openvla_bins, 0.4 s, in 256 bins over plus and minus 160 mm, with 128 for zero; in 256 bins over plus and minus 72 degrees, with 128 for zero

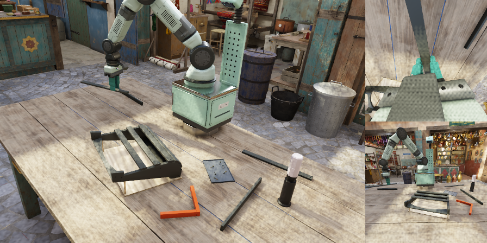R -362 -182 1484, -5 88 46, 42 -40 81, 23. Camera 713, 5 -88 -47

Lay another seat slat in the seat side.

138 136 70 130 92 109 27
